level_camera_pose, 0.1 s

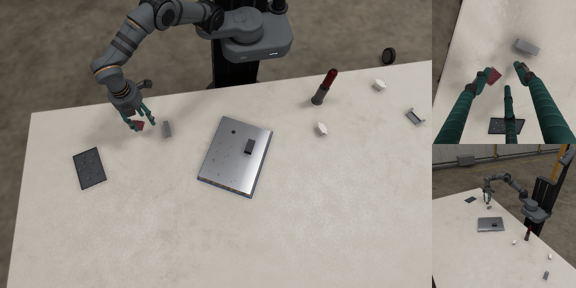R -302 943 507, 11 99 -4, 98 -11 -18, 63. Base. Camera 1002, -2 92 40, 100 2 0
R425736377511599496598489482063 B500500500

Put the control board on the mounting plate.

R421740378501600500599499483063
